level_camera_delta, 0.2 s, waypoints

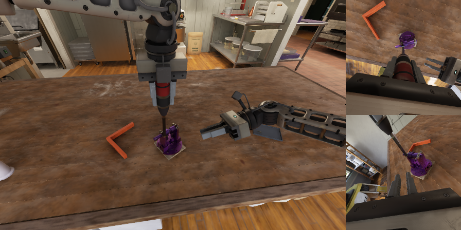R 105 346 312, -93 34 -11, 1 35 94, 16. L -27 222 325, -2 100 1, 99 1 16, 37. Base. Camera 469, 0 65 76, 100 0 0

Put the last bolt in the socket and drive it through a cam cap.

R519506509474511487497 L499498500500499499463 B500500500
